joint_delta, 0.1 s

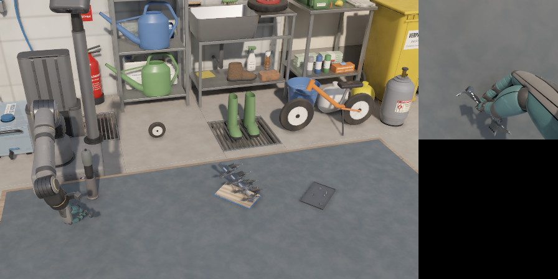R joints -5 44 -5 75 21 80 38, 482 102 817, -62 61 -48, 34 -34 -88, 0, tips 13 38 104, 18 43 105, 4 43 104. Torso joints 429. Base. Camera 1741 211 1843, -82 23 -52, 26 97 1

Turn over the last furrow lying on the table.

R499516501510501471493500t501509497i500494498m500496498
